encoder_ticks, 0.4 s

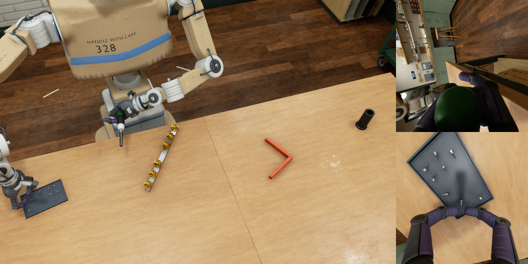R joints 98 47 -121 61 -68 16 138, 444 -494 22, 0 1 -100, 85 -53 0, 8, tips 0 -13 130, 0 12 131. L joints 46 10 -71 96 -47 -4 42, 241 -152 68, -23 -87 -43, 11 41 -90, 0, tips 0 2 140, 0 19 70. Torso joints 430. Base. Camera 1150 -151 1131, -54 24 -81, 40 92 1
3168,2586,670,2743,1275,2234,3615,8,0,-13,130,0,12,131,2574,2156,1242,3141,1518,1997,2529,0,0,2,140,0,19,70,430,0,0,2048

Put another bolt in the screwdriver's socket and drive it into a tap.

3148,2580,676,2732,1286,2231,3629,8,0,-13,130,0,12,131,2576,2156,1242,3144,1516,1993,2531,0,0,-4,138,-2,-11,20,430,0,0,2048
